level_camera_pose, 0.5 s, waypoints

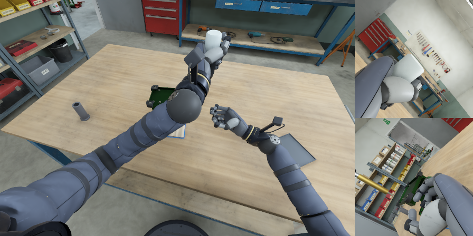R 117 428 366, -99 -13 -7, -7 0 100, 7, tips 18 31 107, 18 63 108, 6 43 74, -10 40 66, -22 39 60. L 139 191 408, 89 -8 45, 46 15 -88, 0, tips 37 -65 101, 19 -34 73, 5 -33 72, -8 -28 69, -21 -28 68. Base. Head 7 50. Camera 637, 0 77 64, 100 0 0
R529607342401487493493500600007t500500500i500500500m500500500r500500500l500500500 L535548352589492545546515412000t500500500i500500500m500500500r500500500l500500500 B500500500 E500500

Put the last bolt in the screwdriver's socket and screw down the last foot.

R526617367402519494494500600007 L525551379594492533534515407000t497491495i502490480m500488483r499486483l498487479
